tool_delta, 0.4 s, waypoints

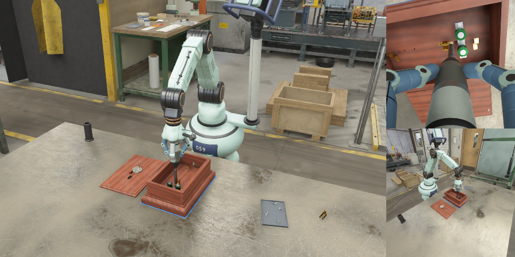R -61 727 1182, 2 100 0, -91 2 -42, 30, tips 0 -24 144, 21 13 144, -18 9 143. Base. Camera 907, 1 45 89, 100 -2 0

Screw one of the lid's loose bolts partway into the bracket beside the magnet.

R497501485500500500486t500512495i481488489m516491491 B500500500
